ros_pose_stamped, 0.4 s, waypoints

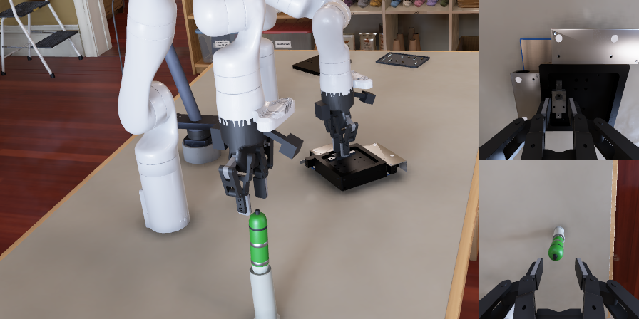R 392 -613 265, 0 0 -100, -17 -99 0, 50. L 388 -32 73, 1 0 -100, 71 -71 1, 28. Camera 810 -1582 851, -36 82 -44, 93 35 -12
right_pose: {position: {x: 0.3922, y: -0.6125, z: 0.2649}, orientation: {x: 0.997, y: -0.083, z: -0.001, w: 0.000}}
right_gripper: {position: 0.0503}
left_pose: {position: {x: 0.3879, y: -0.0323, z: 0.0725}, orientation: {x: 0.924, y: 0.381, z: 0.006, w: 0.003}}
left_gripper: {position: 0.0277}

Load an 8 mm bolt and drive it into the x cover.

right_pose: {position: {x: 0.3914, y: -0.6120, z: 0.2644}, orientation: {x: 0.996, y: -0.087, z: -0.002, w: -0.001}}
left_pose: {position: {x: 0.4074, y: -0.0092, z: 0.1068}, orientation: {x: 0.941, y: 0.339, z: 0.006, w: 0.003}}
